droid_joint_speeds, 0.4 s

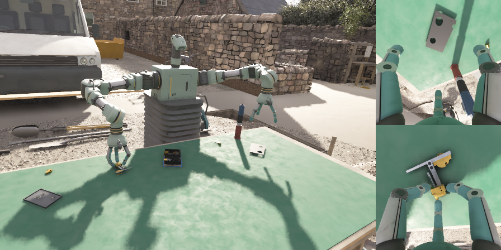R joints 87 77 -102 96 -119 84 -58, 437 -509 25, 9 0 -100, -60 -80 -5, 39, tips 0 -28 147, 24 14 146, -24 14 146. L joints 112 47 -108 85 -110 109 -89, 540 328 200, -1 0 -100, 0 -100 0, 142, tips 0 82 147, 71 -41 147, -71 -41 147. Torso joints 278. Base. Camera 1523 -789 650, -80 49 -35, 50 86 7

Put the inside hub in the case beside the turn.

[-0.04, -0.02, 0.00, -0.03, 0.01, -0.05, 0.01, 0.72, 0.000, 0.003, 0.000, -0.003, 0.000, 0.000, -0.003, 0.001, 0.000, 0.00, -0.01, 0.00, -0.01, 0.00, 0.00, 0.00, 0.00, 0.000, 0.000, 0.000, 0.000, 0.000, 0.000, 0.000, 0.000, 0.000, 0.000, 0.000, 0.000, 0.000]
